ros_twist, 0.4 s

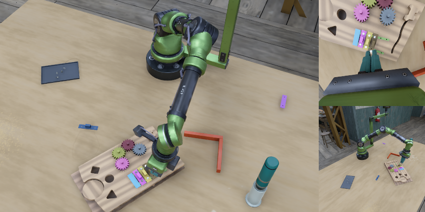R 489 182 79, -2 -18 -98, -100 4 1, 6. Camera 936 397 993, -57 -26 -78, -42 91 0

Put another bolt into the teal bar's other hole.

twist: {linear: {x: 0.002, y: 0.014, z: -0.022}, angular: {x: -0.07, y: -0.02, z: 0.02}}
gripper: {position: 0.000}
